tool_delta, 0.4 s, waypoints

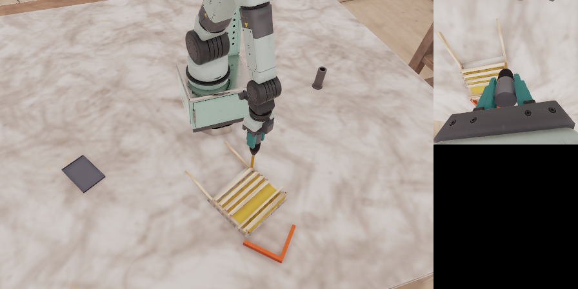R 129 815 668, -1 100 1, 72 0 69, 36. Camera 1010, 0 78 62, 100 0 0

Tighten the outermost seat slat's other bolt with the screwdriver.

R499501500500500500464
